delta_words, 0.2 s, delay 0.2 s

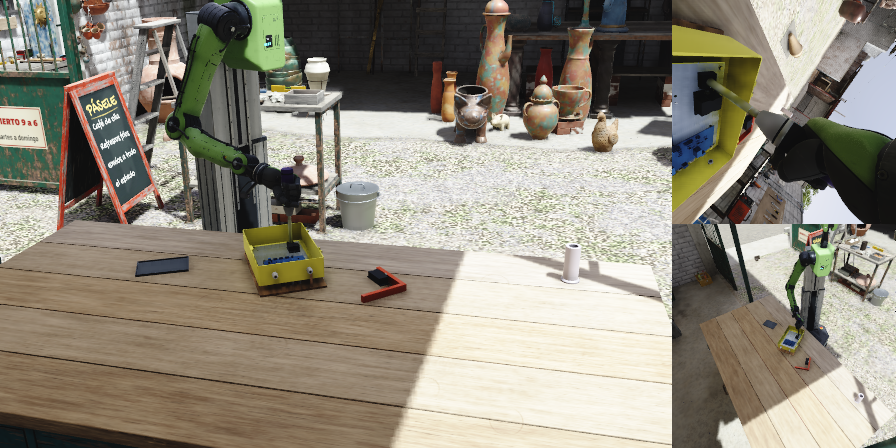R -141 637 1811, 26 14 -96, 95 17 28, 0, tips 36 65 102, 20 35 71, 5 34 70, -9 30 66. Base. Camera 1590, -1 37 93, 100 3 0

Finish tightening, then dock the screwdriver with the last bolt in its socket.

R up 11 away 2 ccw 1t498505497i503510482m500508487r498512484 B500500500
